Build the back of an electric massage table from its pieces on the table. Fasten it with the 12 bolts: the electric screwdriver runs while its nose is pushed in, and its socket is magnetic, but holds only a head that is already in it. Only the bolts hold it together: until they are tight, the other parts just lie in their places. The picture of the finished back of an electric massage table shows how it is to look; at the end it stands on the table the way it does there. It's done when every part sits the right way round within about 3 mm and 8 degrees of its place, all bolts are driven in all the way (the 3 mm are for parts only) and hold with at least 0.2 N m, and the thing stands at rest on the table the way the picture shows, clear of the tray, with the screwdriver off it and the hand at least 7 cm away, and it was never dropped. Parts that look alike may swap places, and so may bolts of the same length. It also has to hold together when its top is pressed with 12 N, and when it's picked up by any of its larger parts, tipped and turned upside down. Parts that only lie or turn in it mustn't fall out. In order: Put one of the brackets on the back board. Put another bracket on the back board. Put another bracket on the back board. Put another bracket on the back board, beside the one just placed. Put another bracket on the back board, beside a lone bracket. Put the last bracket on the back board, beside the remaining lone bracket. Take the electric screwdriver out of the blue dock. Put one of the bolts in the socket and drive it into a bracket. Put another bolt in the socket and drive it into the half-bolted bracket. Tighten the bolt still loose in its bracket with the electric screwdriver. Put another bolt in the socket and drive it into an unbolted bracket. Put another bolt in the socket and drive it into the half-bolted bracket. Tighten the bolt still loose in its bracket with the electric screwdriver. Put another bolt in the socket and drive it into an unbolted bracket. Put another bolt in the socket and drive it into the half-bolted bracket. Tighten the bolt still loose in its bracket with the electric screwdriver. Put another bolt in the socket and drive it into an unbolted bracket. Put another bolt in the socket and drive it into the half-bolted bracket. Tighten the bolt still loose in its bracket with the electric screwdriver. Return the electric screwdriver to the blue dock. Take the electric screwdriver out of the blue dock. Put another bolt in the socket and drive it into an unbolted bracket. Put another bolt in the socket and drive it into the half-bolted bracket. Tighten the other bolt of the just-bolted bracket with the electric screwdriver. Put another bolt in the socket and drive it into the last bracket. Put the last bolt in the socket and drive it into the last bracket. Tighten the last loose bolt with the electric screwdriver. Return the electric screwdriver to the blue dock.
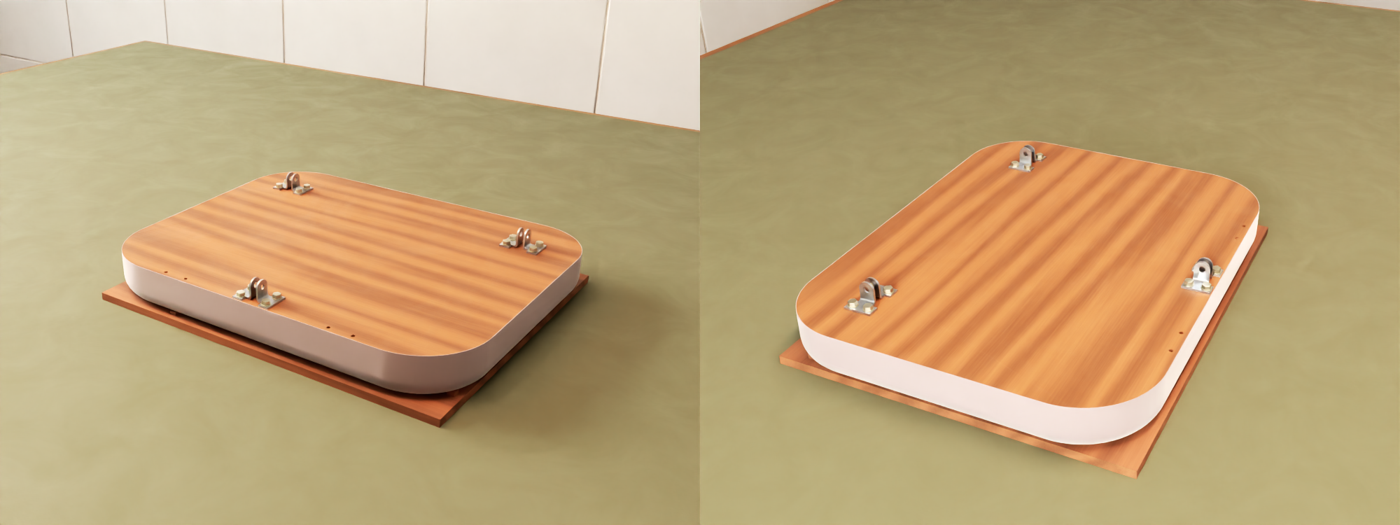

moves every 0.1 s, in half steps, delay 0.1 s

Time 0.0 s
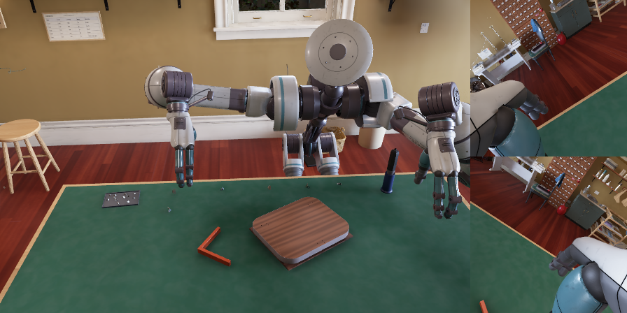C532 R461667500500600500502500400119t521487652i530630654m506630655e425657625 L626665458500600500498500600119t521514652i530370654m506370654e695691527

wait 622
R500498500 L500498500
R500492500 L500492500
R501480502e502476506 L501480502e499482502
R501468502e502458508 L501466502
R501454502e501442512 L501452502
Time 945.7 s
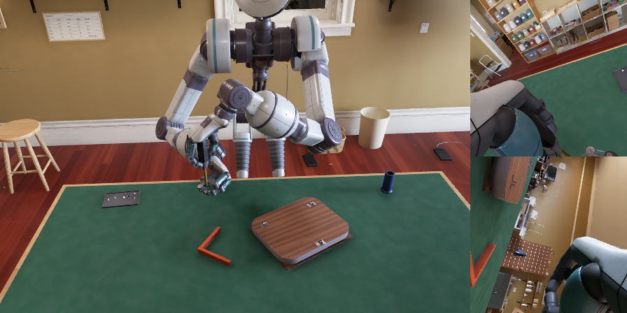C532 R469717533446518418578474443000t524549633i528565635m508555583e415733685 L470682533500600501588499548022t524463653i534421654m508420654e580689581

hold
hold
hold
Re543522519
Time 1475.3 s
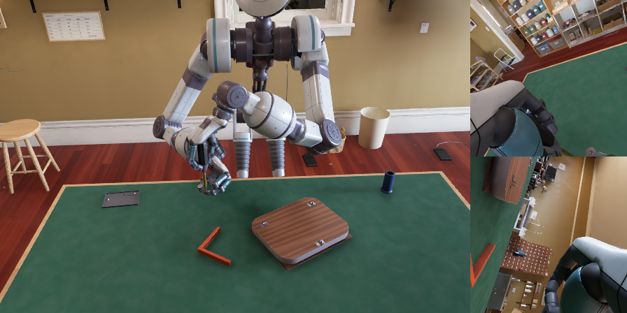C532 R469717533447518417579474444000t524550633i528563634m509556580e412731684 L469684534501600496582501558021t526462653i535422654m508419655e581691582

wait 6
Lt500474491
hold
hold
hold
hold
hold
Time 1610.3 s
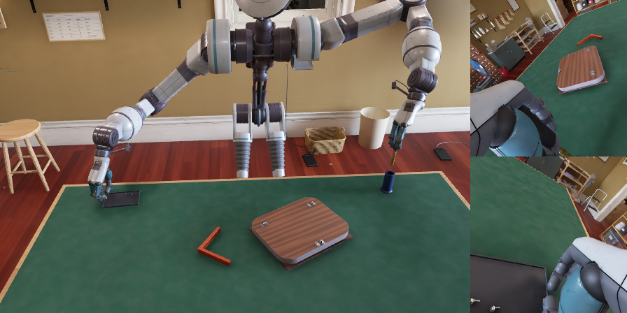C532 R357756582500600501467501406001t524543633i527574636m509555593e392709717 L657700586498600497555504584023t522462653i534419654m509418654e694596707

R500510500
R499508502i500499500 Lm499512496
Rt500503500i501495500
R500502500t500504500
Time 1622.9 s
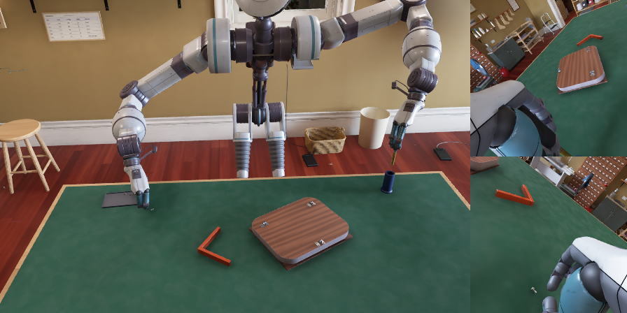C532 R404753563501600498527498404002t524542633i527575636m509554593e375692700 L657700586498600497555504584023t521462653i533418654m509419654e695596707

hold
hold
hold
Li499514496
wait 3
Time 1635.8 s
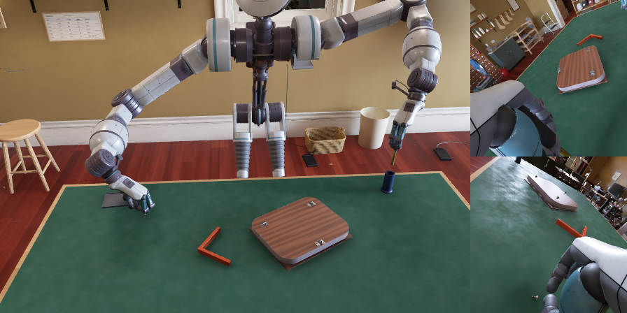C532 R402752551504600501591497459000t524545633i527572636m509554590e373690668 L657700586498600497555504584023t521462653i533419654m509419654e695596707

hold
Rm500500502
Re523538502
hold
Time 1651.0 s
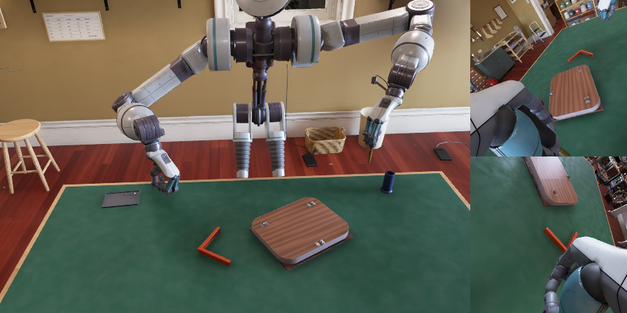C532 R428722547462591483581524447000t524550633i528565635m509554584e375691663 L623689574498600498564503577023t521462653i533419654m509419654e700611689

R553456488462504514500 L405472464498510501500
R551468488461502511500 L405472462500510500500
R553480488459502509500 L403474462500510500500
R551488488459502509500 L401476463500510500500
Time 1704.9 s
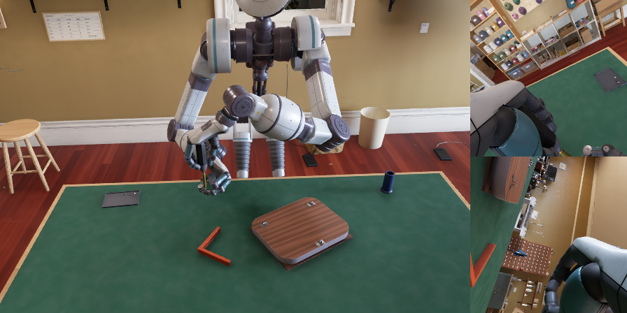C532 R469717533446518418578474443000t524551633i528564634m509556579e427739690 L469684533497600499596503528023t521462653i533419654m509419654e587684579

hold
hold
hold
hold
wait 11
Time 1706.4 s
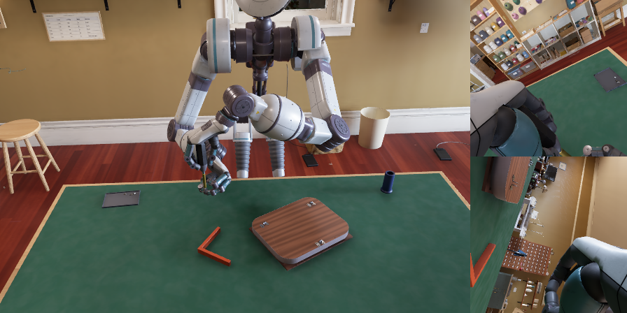C532 R469717533446518418578474443000t524551633i528564634m509556579e427739690 L469684533497600499596503527023t521462653i533419654m509419654e587684579

hold
hold
hold
hold
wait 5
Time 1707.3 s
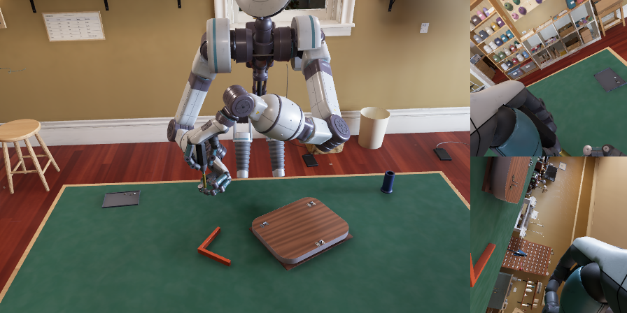C532 R469717533446518418578474443000t524551633i528564634m509556579e427739690 L469684533497600499596503527023t521462653i533419654m509419654e587684579

hold
hold
hold
hold
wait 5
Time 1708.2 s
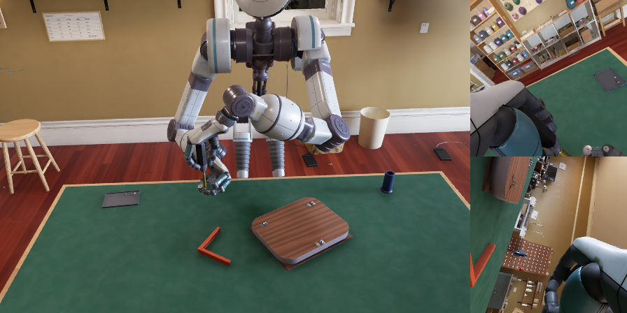C532 R469717533446518418578474443000t524551633i528564634m509556579e427739690 L469684533497600499596503527023t521462653i533419654m509419654e587684579

hold
hold
hold
hold
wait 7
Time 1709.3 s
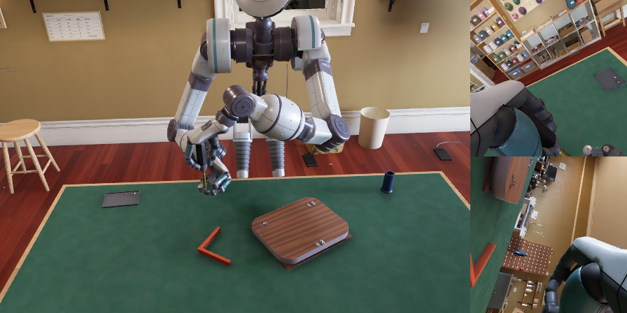C532 R469717533446518418578474443000t524551633i528564634m509556579e427739690 L469684533497600499596503527023t521462653i533419654m509419654e587684579

hold
hold
hold
hold
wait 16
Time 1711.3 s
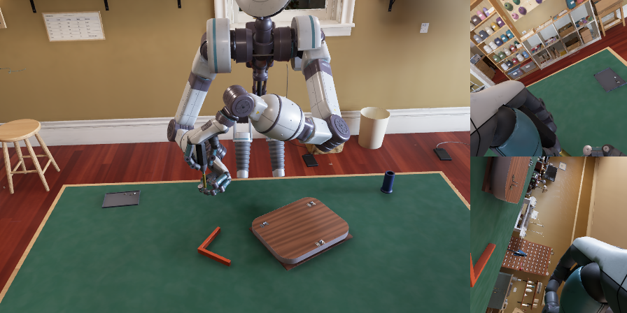C532 R469717533446518418578474443000t524551633i528564634m509556579e427739690 L469684533497600499596503528023t521462653i533419654m509419654e587684579

hold
hold
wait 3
Lt504474491
hold
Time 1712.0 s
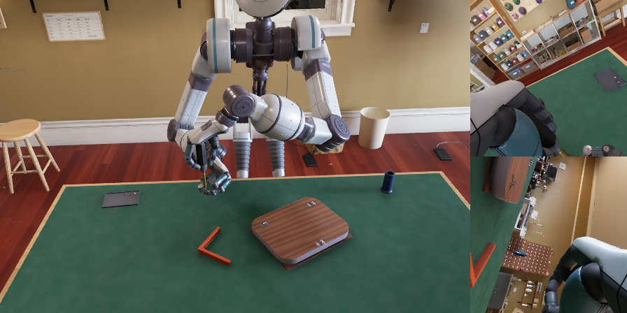C532 R469717533446518418578474443000t524551633i528564634m509556579e427739690 L469684533497600499596503527023t521462653i533419654m509419654e587684579

Lt503474491
hold
hold
hold
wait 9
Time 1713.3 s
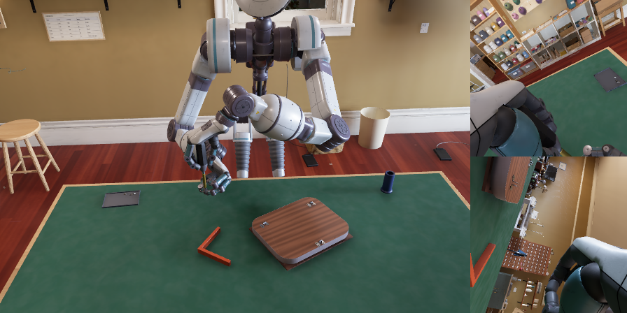C532 R469717533446518418578474443000t524551633i528564634m509556579e427739690 L469684533497600499596503527023t522462653i533419654m509419654e587684579

hold
Lt502474491
hold
hold
hold
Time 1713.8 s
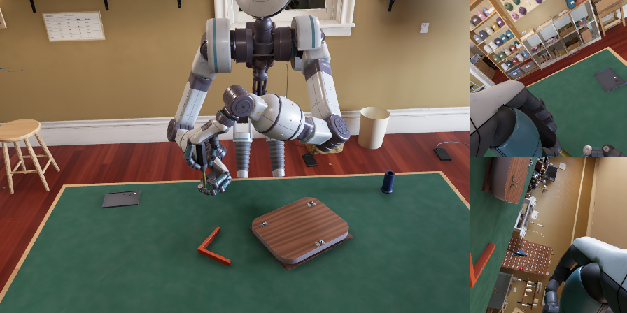C532 R469717533446518418578474443000t524551633i528564634m509556579e427739690 L469684533497600499596503527023t522462653i533419654m509419654e587684579

hold
hold
hold
hold
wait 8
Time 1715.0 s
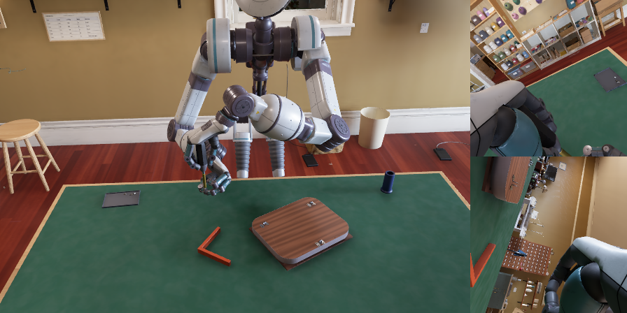C532 R469717533446518418578474443000t524551633i528564634m509556579e427739690 L469684533497600499596503527023t522462653i533419654m509419654e587684579

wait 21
Lt502474491
hold
hold
hold
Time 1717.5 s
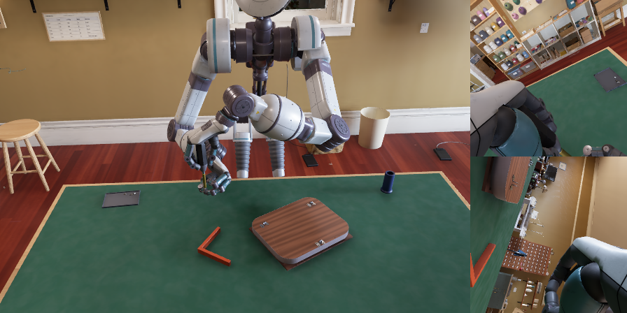C532 R469717533446518418578474443000t524551633i528564634m509556579e427739690 L469684533497600499596503528023t521462653i533419654m509419654e587684579

hold
hold
hold
hold
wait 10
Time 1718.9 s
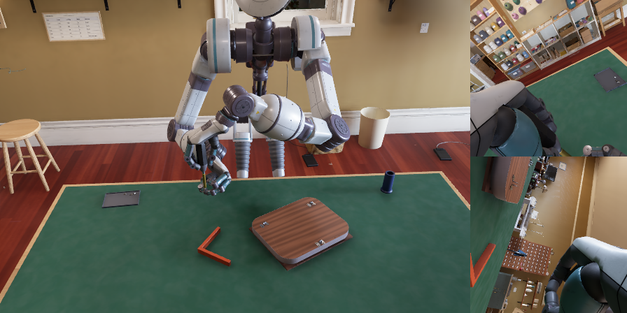C532 R469717533446518418578474443000t524551633i528564634m509556579e427739690 L469684533497600499596503527023t521462653i533419654m509419654e587684579

hold
hold
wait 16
Lt501475491
hold
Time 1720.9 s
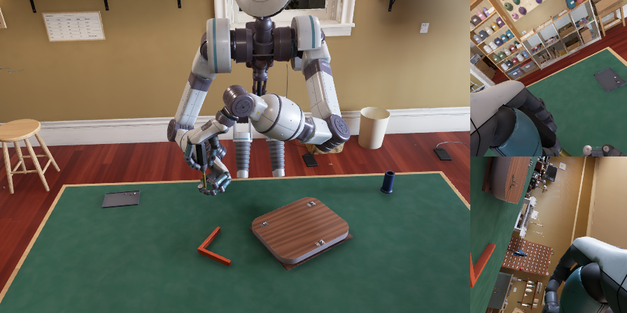C532 R469717533446518418578474443000t524551633i528564634m509556579e427739690 L469684533497600499596503527023t521462653i533419654m509419654e587684579

hold
Lt502474491
hold
hold
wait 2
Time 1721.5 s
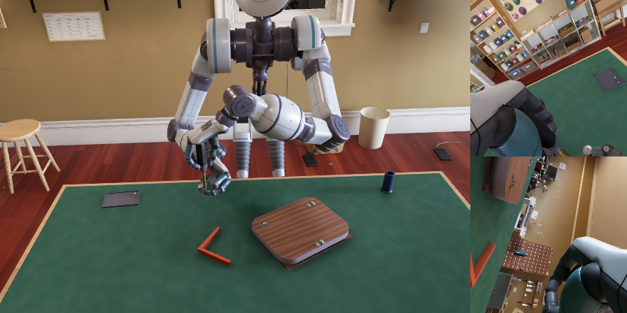C532 R469717533446518418578474443000t524551633i528564634m509556579e427739690 L469684533497600499596503527023t521462653i533419654m509419654e587684579

hold
Lt503474491
hold
hold
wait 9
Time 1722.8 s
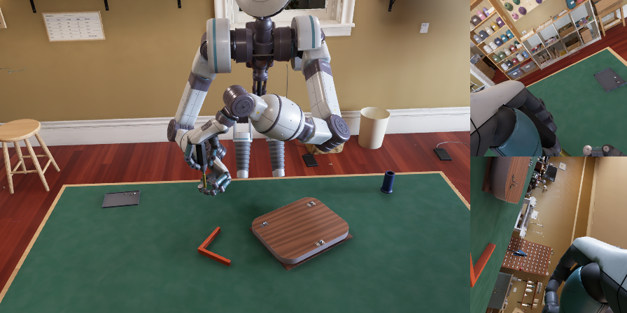C532 R469717533446518418578474443000t524551633i528564634m509556579e427739690 L469684533497600499596503528023t521462653i533419654m509419654e587684579

hold
hold
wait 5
R504500505t500503498i500498499m500500501 L502490499
R507498511t500498499i499504500m500499507 L504478501500502500500
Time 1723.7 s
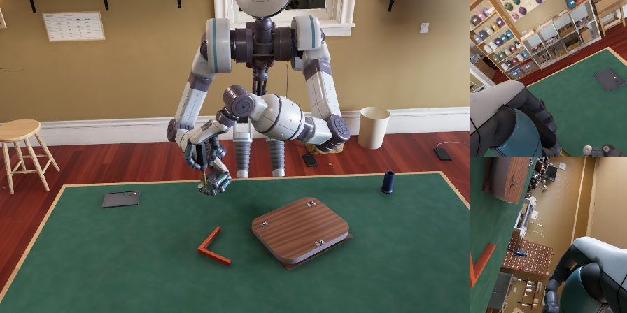C532 R469717533446518418578474443000t524551633i528564634m509556579e427739690 L469684533497600499596503527023t521462653i533419654m509419654e587684579

R506496521503500503500t500493501i499509501m500501509 L512458499500504500500
R502496531510498506500t500491501i499510501m500499511 L522442496500504500500
R488496539520496511500 L537432490500506500500
R468498542529496517500t500497500m500499505 L553432490500506500500
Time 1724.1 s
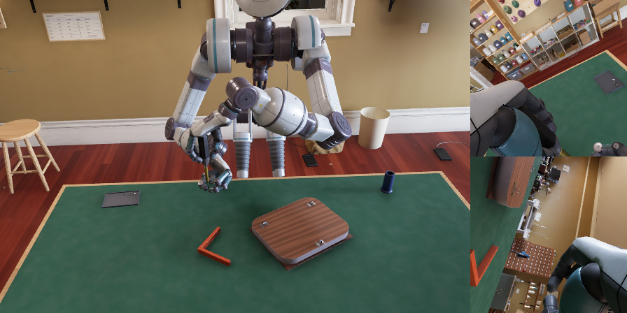C532 R470717538447520418579479443000t524543634i527573635m509555590e424737692 L473675532497600499597504525023t521462653i533419654m509419654e587680577

R448502539540496524500e372418465 L569444485500506500500
R439506535547494527500 L580464482500506500500
R434510533554490529500e365386439 L588488480502508499500e568486504
R432514533556488530500 L592508479502508499500t503474491
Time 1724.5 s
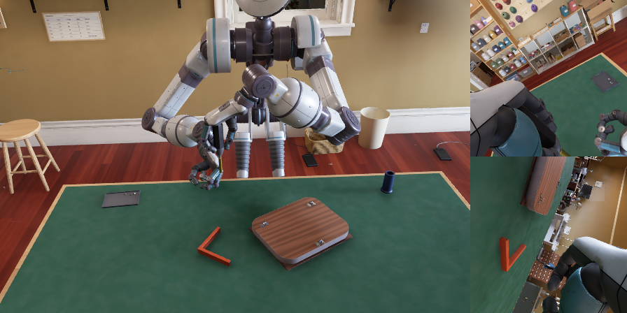C532 R459718546445533423583509445002t524542633i527575635m509554593e399722686 L487665529496600498598504520023t521462653i533419654m509419654e595675575

R432518531556486530500 L590528480502508499500e574508519
R432518531555484528500 L582546482500508500500
R430518532557482528500 L572562484500508500500
R430518532559480525500 L564578484502506499500
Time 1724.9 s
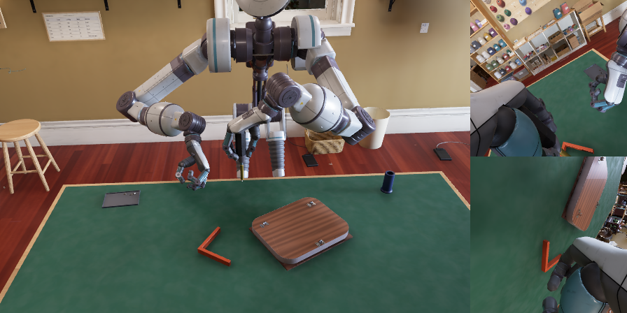C532 R446722553445548432582544465002t524542633i527575635m509554593e376696675 L504672525496600499599504515023t521463653i533419654m509419654e610677579

R429518530558478521500 L555586487502506499500
R429520528557478518500 L545592490500508500500
R427522528558476515500 L534596495499508498500
R427524530558474513500 L524596498499508498500
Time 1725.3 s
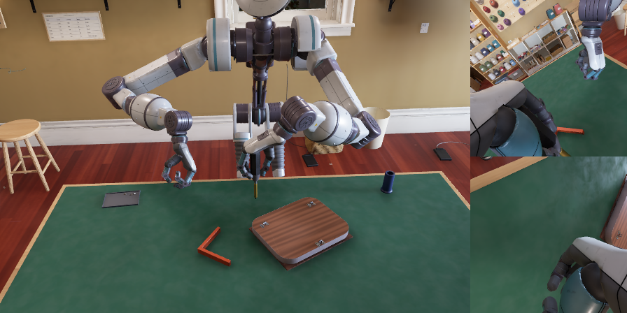C532 R432727560446564445577564499002t524542633i527575635m509554593e366675668 L515691523496600499599504509023t521463653i533419654m509419654e619686586

R426526533558472507500 L516592498500506500500
R425526531557472503500 L510582497500506500500
R423526529557472497500 L506566498t504474491
R423530529556472491500 L502546499500504500500
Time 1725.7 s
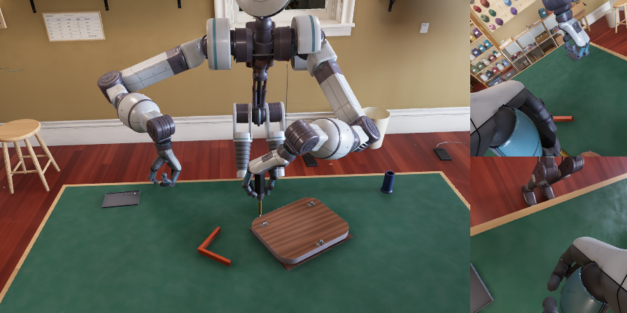C532 R417733568453580462569560540002t524542633i527575635m509554593e363666664 L518709522496600500600504505023t521463653i533419654m509419654e621694592

R424532531554470485500 L500528500
R424532531552470479500 L499512502t503474491
R423536529548472472500
R423542527544476465500
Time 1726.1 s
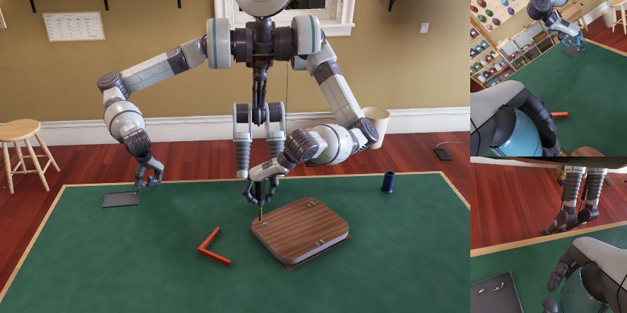C532 R401741576473596489562526574002t524542633i527575635m509554593e364667661 L518715522496600500600504504023t522463653i533419654m509419654e621697594

R426546526539478460500e511518478
R437546521533482460500e509506471
R452538515522488467500e506500469
R467528509515492477500
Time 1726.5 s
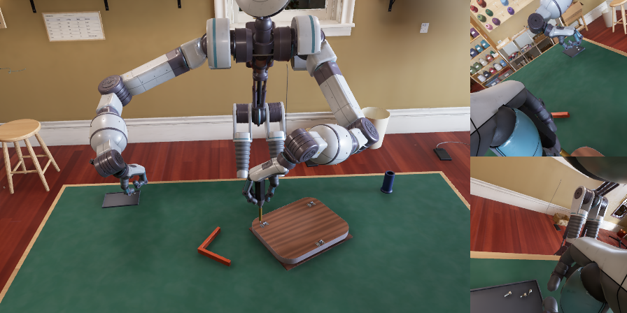C532 R390749581498600508555495584002t524542633i527575635m509554593e365669657 L518715522496600500600504504023t522463653i533419654m509419654e621697594

R481518505509496487500e506504484
L500496500
R496500501
hold
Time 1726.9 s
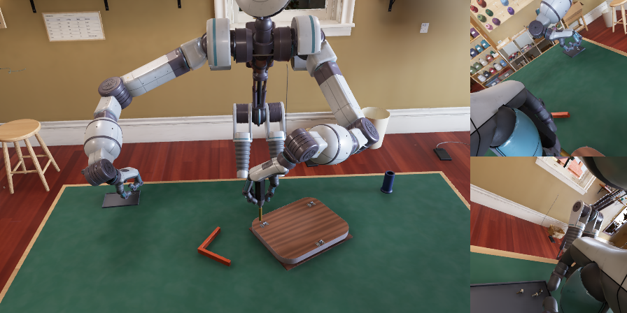C532 R387752582507599513552485584002t524542633i527575635m509554593e367670654 L518715522496600500600504504023t522463653i533419654m509419654e621697594

hold
hold
hold
hold
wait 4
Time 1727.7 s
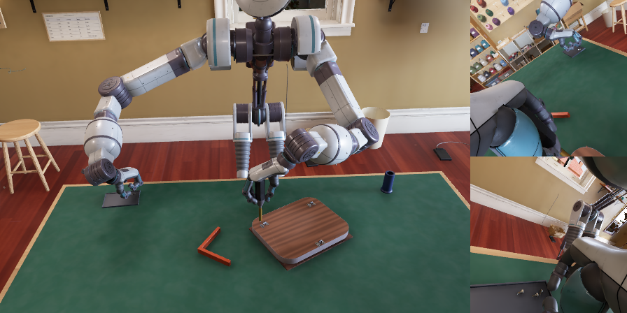C532 R386752582506599513552486584002t524542633i527575635m509554593e366669654 L518715522496600500600504504023t522463653i533419654m509419654e621697594

hold
hold
Lt502474491
hold
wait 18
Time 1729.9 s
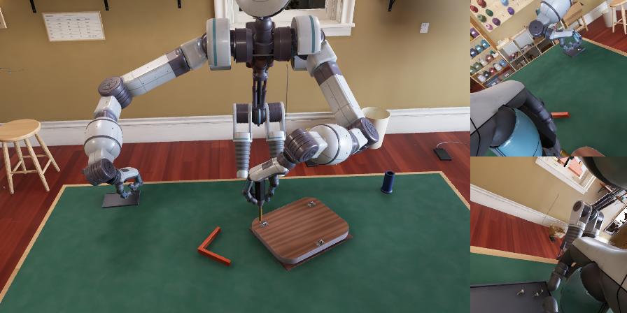C532 R386752582506599513552486584002t524542633i527575635m509554593e366669654 L518715522496600500600504504023t521463653i533419654m509419654e621697594

hold
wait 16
Li498515495
hold
hold
